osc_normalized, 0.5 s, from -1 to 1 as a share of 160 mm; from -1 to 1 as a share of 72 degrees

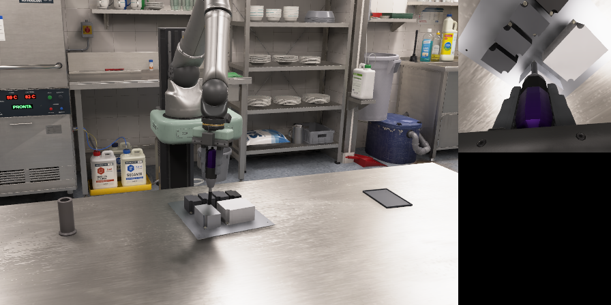R 510 -33 153, 8 -7 -99, 63 78 0, 31. Base. Camera 1755 -408 595, -91 31 -29, 32 95 2

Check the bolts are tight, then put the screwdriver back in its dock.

[-0.017, 0.014, 0.122, 0.000, 0.000, 0.000, 1.00, 0.000, 0.000, 0.000]
